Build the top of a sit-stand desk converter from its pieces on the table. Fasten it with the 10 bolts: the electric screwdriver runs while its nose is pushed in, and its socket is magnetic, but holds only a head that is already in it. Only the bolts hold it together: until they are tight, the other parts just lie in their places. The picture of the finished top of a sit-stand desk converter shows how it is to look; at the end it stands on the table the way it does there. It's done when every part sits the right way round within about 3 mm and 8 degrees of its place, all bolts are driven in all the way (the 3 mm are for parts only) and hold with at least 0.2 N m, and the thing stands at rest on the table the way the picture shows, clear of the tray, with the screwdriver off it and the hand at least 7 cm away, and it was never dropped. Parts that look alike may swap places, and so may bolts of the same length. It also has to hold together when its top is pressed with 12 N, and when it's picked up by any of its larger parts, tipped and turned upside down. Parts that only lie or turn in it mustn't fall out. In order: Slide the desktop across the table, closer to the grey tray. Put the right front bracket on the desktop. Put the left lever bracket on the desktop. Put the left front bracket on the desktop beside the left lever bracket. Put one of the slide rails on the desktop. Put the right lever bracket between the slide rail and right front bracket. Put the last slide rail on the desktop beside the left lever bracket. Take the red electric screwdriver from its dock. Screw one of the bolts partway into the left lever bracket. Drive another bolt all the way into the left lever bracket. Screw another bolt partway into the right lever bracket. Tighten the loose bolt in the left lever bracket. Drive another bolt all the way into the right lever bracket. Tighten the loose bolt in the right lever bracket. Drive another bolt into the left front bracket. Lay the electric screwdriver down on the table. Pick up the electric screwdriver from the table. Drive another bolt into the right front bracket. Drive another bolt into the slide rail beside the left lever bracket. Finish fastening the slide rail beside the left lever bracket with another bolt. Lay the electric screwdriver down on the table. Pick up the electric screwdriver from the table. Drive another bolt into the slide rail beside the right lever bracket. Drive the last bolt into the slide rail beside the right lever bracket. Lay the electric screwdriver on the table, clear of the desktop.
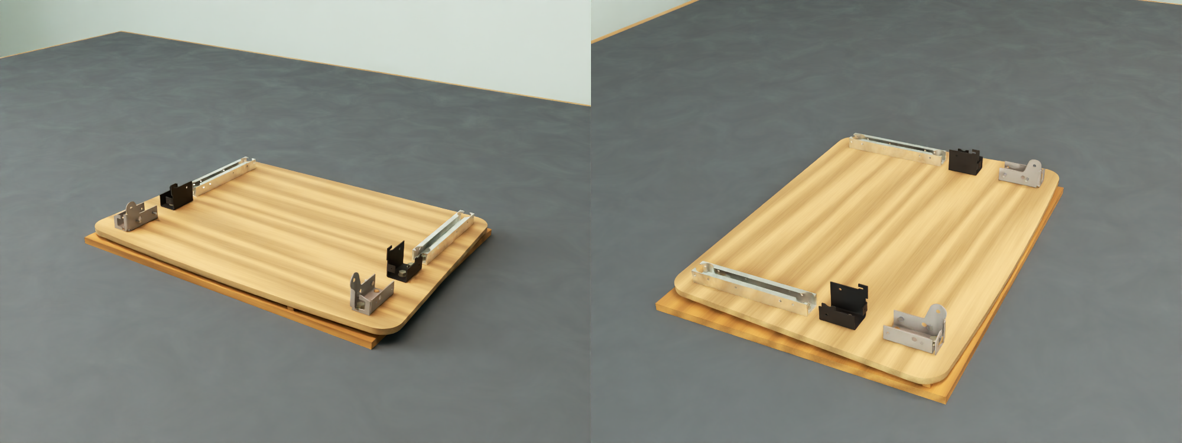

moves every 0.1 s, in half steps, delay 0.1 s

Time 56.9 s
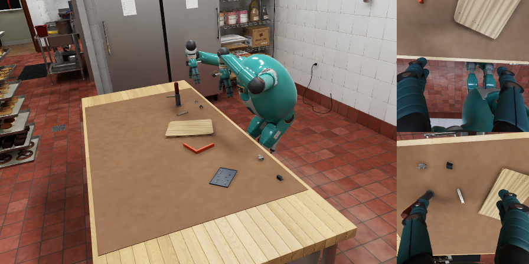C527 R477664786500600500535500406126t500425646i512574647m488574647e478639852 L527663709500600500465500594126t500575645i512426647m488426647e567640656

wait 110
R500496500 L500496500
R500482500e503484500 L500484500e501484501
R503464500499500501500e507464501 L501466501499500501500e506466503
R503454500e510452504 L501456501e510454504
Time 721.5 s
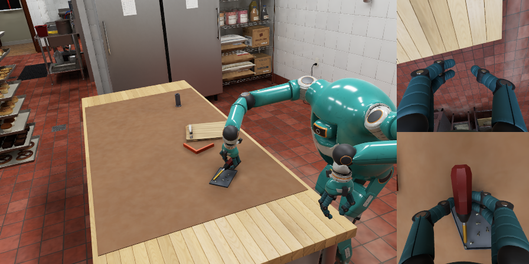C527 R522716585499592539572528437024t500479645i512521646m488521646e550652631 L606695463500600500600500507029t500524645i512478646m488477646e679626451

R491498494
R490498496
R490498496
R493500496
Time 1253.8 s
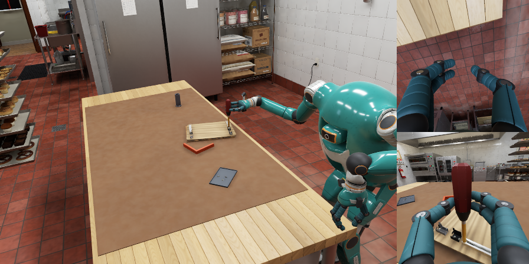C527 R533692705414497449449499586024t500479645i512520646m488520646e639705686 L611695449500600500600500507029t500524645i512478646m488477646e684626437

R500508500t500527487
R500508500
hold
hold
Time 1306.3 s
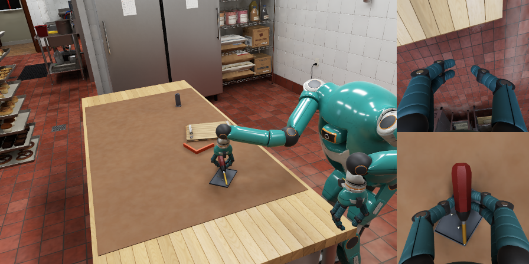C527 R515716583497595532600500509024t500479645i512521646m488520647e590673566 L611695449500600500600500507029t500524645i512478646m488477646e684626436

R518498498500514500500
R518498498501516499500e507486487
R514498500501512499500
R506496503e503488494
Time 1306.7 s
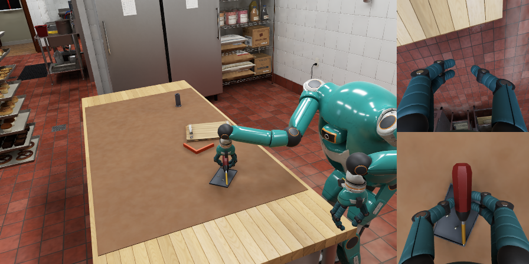C527 R518715583500594533600500498024t500479645i512521646m488520646e592672564 L611695449500600500600500507029t500524645i512478646m488477646e684626437

R501498510500500506500
R501498513501496516500
R503502514502492524500e538564507
R504498513502490530500e541600532
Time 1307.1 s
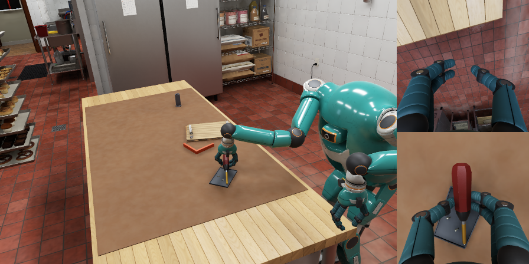C527 R518715585489594533599511501024t500479645i512520646m488520646e598677563 L611695449500600500600500507029t500524645i512478646m488477646e684626436

R507502513500490531500e544600541
R506498506500492523500e533560527
hold
R500498500
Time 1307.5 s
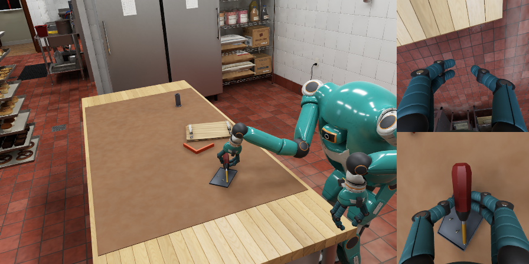C527 R519715587473591532596527506024t500479645i512520646m488520646e604691569 L611695449500600500600500507029t500524645i512478646m488477646e684626437

hold
hold
hold
hold
hold
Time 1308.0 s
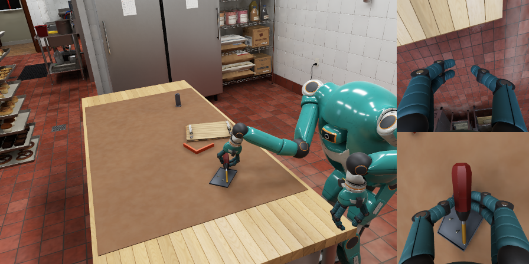C527 R519715587473591532596526506024t500479645i512520646m488520646e604691569 L611695449500600500600500507029t500524645i512478646m488477646e684626436

hold
hold
hold
hold
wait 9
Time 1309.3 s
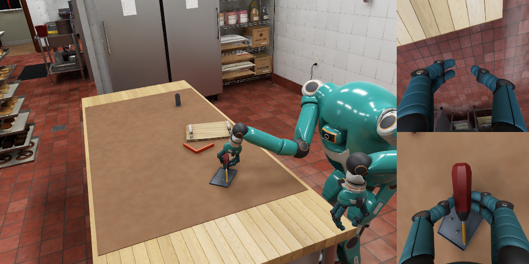C527 R519715587473591532596526506024t500479645i512520646m488520646e604691569 L611695449500600500600500507029t500524645i512478646m488477646e684626436

hold
hold
hold
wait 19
R500482500
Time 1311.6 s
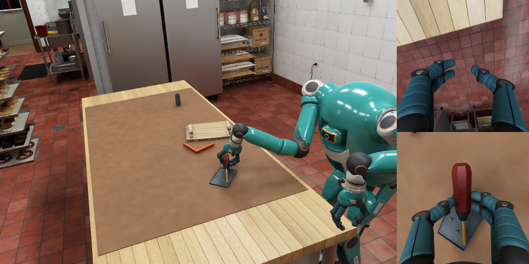C527 R519715587473591532596526506024t500479645i512520646m488520646e604691569 L611695449500600500600500507029t500524645i512478646m488477646e684626436

R500460500
R500452500
R500456500
R500472500
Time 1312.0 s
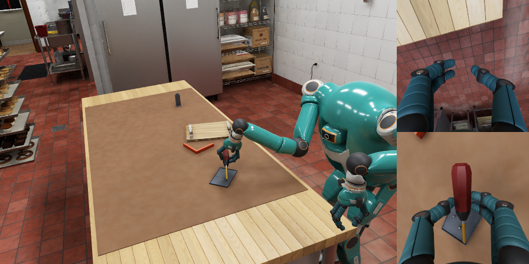C527 R519708587473591533596526506024t500479645i512520646m488520646e602688568 L611695449500600500600500507029t500524645i512478646m488477646e684626436

R500486500
hold
hold
hold
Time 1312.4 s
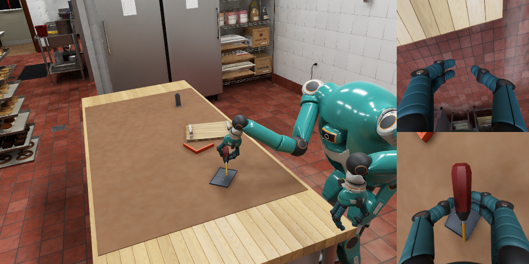C527 R519705587473591533596526506024t500479645i512520646m488520646e601688568 L611695449500600500600500507029t500524645i512478646m488477646e684626436

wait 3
B500499500
B500496500
B500490500
B500484500
B500478500
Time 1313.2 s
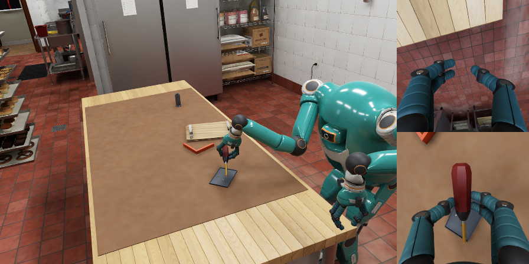C527 R518705590473591533596526506024t500479645i512520646m488520646e600688572 L610695451500600500600500507029t500524645i512478646m488477646e683626440

B500474500
B500471500
B501468500
B501465500
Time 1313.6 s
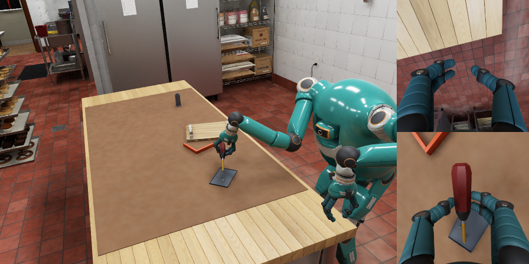C527 R514705601473591533596526506024t500479645i512520646m488520646e595688583 L606695462500600500600500507029t500524645i512478646m488477646e679626452

B500465500
B500465500
B500466500
B500469500
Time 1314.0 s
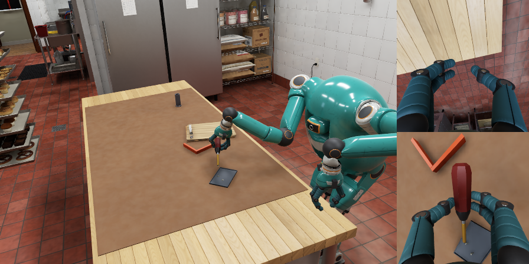C527 R509705616473591533596526506024t500479645i512520646m488520646e590688598 L601695477500600500600500507029t500524645i512478646m488477646e673626466

B500472500
B500475500
B500480500
B500486500
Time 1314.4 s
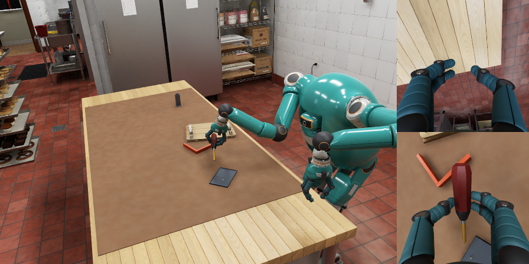C527 R505705627473591532596526506024t500479645i512520646m488520646e586688608 L597695489500600500600500507029t500524645i512478646m488477646e670626477

B500491500
hold
R501498499
hold
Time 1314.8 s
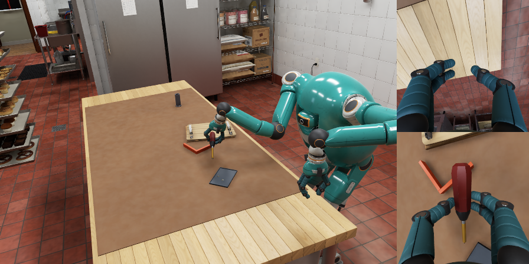C527 R504705630473591532596526506024t500479645i512520646m488520646e586688611 L596695492500600500600500507029t500524645i512478646m488477646e669626479

hold
hold
hold
hold
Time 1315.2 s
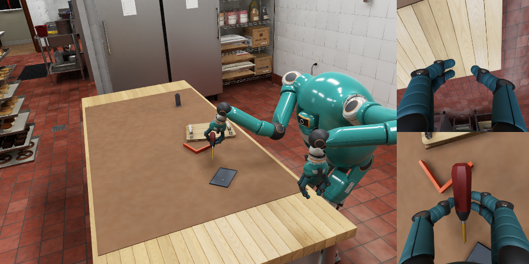C527 R504705630473591533596526506024t500479645i512520646m488520646e586688610 L596695491500600500600500507029t500524645i512478646m488477646e669626479

hold
hold
hold
hold
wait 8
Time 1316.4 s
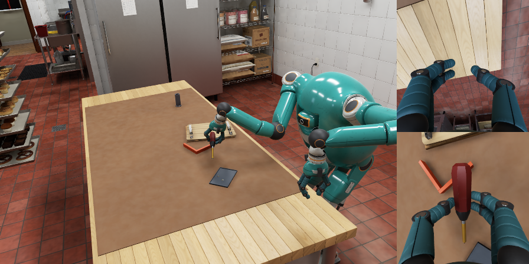C527 R504705630473591533596526506024t500479645i512520646m488520646e586688611 L596695491500600500600500507029t500524645i512478646m488477646e669626479

hold
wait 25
R500490506500498500500
R503474517503494500500
R504466541508486500500
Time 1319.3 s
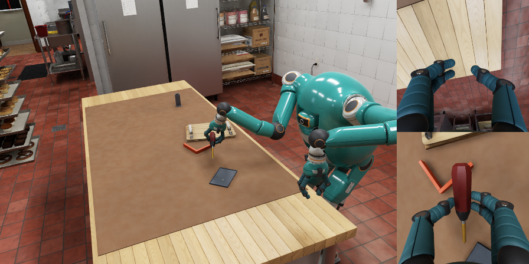C527 R504704631473591533596526507024t500479645i512520646m488520646e585687611 L596695491500600500600500507029t500524645i512478646m488477646e669626479

R507470569516476499500
R509476593520468500500
R508478600521466501500
R506478602523464503500
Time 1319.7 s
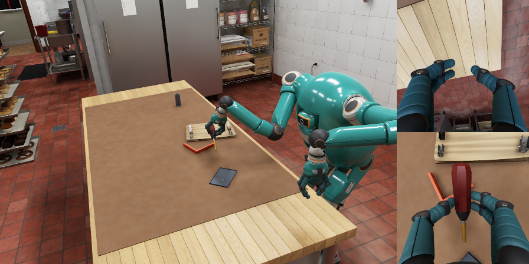C527 R505698647466586537593524529024t500479645i512520646m488520646e584693616 L596695491500600500600500507029t500524645i512478646m488477646e669626479

R503476605525462506500
R500476605527460507500
R499476603525460508500
R498476602524458510500e488542569
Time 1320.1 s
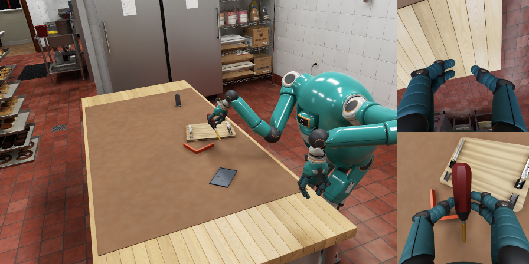C527 R505693670451577541579519558024t500479645i512520646m488520646e582701627 L596695491500600500600500507029t500524645i512478646m488477646e669626479

R496478598524456513500
R493478589523458517500
R493480581521460518500
R496480572518460518500
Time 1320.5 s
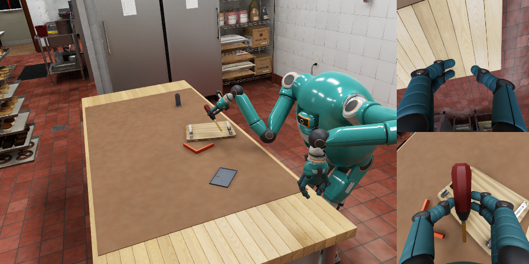C527 R504688691431564534554514583024t500479645i512520646m488520646e581710644 L596695491500600500600500507029t500524645i512478646m488477646e669626479

R499484564516462518500
R502486555514464520500
R504486547513464521500
R510486541510466521500
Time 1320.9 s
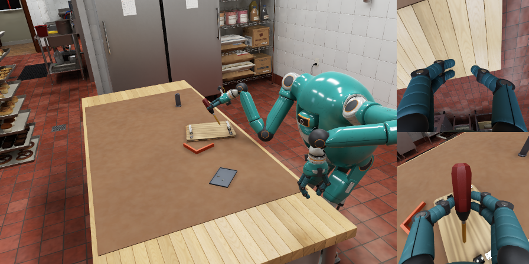C527 R503684704415550520527508596024t500479645i512520646m488520646e583716660 L596695491500600500600500507029t500524645i512478646m488477646e669626479

R513488538507466521500
R516490535507466521500
R520492531504468521500
R524494530502468521500
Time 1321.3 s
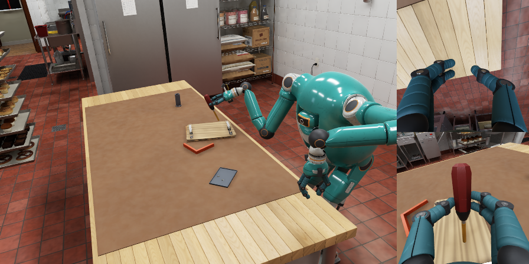C527 R506682711406535499501504600024t500479645i512520646m488520646e588719673 L596695491500600500600500507029t500524645i512478646m488477646e669626479

R528494528502470521500
R533494527502470521500
R537496525499470521500
R541498524497470520500
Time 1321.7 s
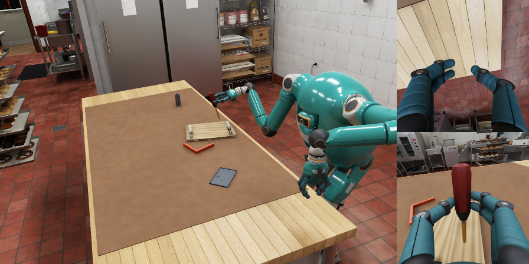C527 R513680717405520478477501597024t500479645i512520646m488520646e595721684 L596695491500600500600500507029t500524645i512478646m488477646e669626479

R544496524497470520500
R547496527494470520500
R551498528493472518500
R548500525493474516500e536498547
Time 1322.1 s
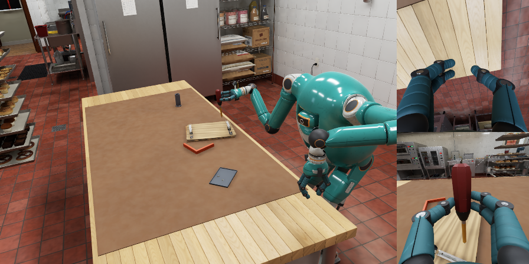C527 R523680722410505456456499590024t500479645i512520646m488520646e600720693 L596695491500600500600500507029t500524645i512478646m488477646e669626479

R541502521494478514500
R530506515496486510500e527498527
R517512508497492506500
R507514504e518502507
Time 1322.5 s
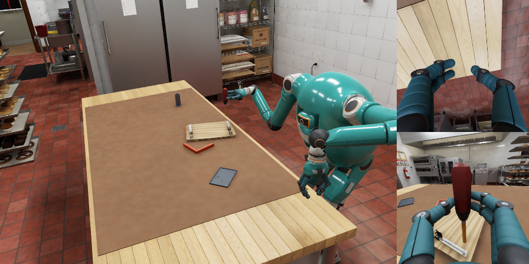C527 R531681726417496444444498583024t500479645i512520646m488520646e606720700 L596695491500600500600500507029t500524645i512478646m488477646e669626479

hold
hold
hold
hold
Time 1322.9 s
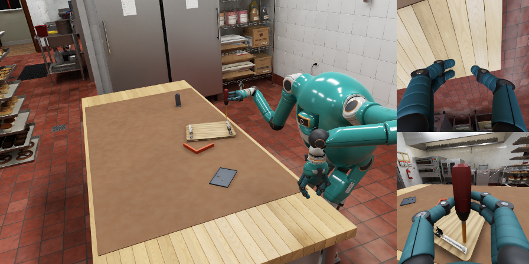C527 R532682727418495444444498583024t500479645i512520646m488520646e608720700 L596695491500600500600500507029t500524645i512478646m488477646e669626479

hold
hold
hold
hold
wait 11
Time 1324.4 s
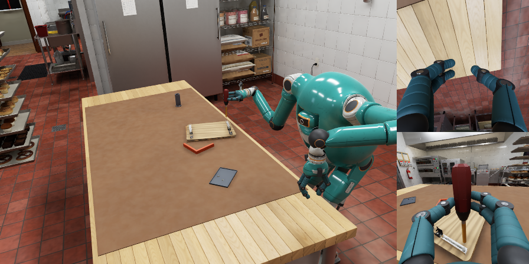C527 R532682727417495444444498583024t500479645i512520646m488520646e608720700 L596695491500600500600500507029t500524645i512478646m488477646e669626479

hold
hold
hold
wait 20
R501502499
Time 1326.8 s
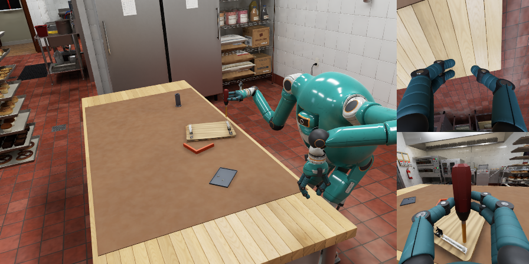C527 R532682727417495444444498583024t500479645i512520646m488520646e608720700 L596695491500600500600500507029t500524645i512478646m488477646e669626479

R501510499501500499500
R503520500500500497500
R501526501
R500524500
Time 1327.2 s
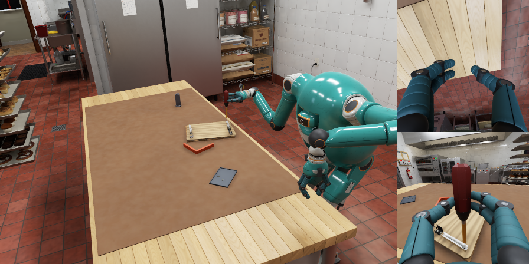C527 R532686727417496444444499583024t500479645i512520646m488520646e609721699 L596695491500600500600500507029t500524645i512478646m488477646e669626479

R500518500
R500512500
R500506500
hold
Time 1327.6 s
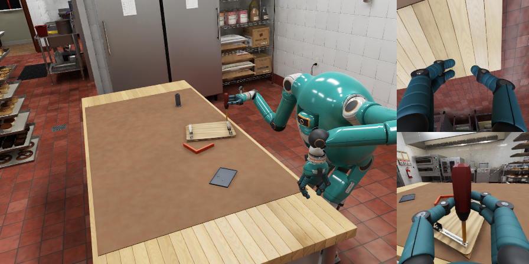C527 R532689727417496444444499583024t500479645i512520646m488520646e610722698 L596695491500600500600500507029t500524645i512478646m488477646e669626479

hold
hold
hold
hold
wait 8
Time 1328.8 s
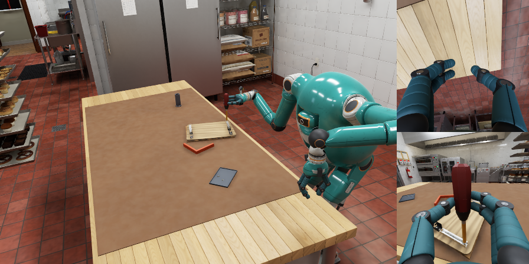C527 R532689727417497444444499583024t500479645i512520646m488520646e610722698 L596695491500600500600500507029t500524645i512478646m488477646e669626479

hold
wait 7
R503500500
R503502500
R500502500
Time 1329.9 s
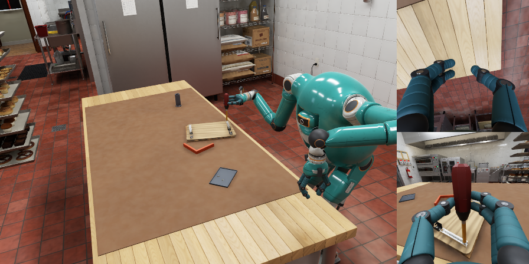C527 R532690727417497444444499583024t500479645i512520646m488520646e610722698 L596695491500600500600500507029t500524645i512478646m488477646e669626479

R499502499
R499502499
R500502500
R500502500
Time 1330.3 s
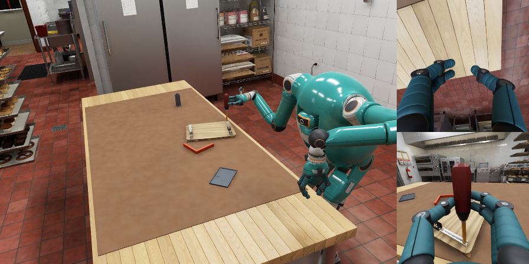C527 R532690727417497444444499583024t500479645i512520646m488520646e610722698 L596695491500600500600500507029t500524645i512478646m488477646e669626479

R501504499
hold
R500502500
R500502500
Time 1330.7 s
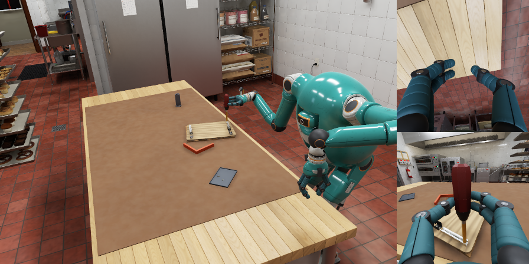C527 R532691727417496444444499583024t500479645i512520646m488520646e611722697 L596695491500600500600500507029t500524645i512478646m488477646e669626479

R500502500
R500502500
R500502500
R500502500
